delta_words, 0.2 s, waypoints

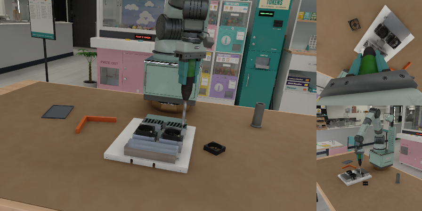R 111 192 827, 0 100 0, -81 1 -59, 37. Camera 428, 2 33 94, 100 -7 0

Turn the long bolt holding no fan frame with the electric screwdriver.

R left 1 cw 1 close 37
